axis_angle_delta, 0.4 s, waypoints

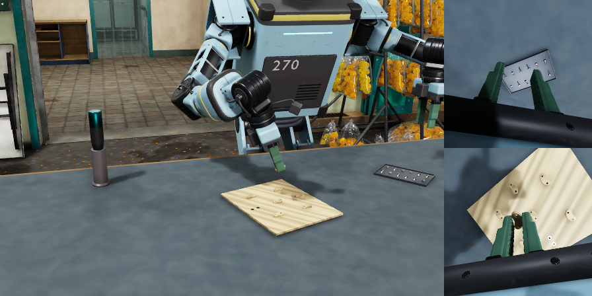R 585 -249 103, -2 37 -93, 99 -15 -8, 13. L 463 255 145, 0 -5 -100, 100 1 0, 39. Base. Camera 1589 -647 513, -92 23 -32, 24 97 0

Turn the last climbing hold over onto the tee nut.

right position: 3.0 -6.0 -4.3; rotation: -0.64 -0.20 0.74 27.7; gripper: 1.0
left position: -0.1 0.6 -0.3; rotation: 0.99 0.09 -0.14 3.3; gripper: 3.8
base: 0.0 0.0 0.0
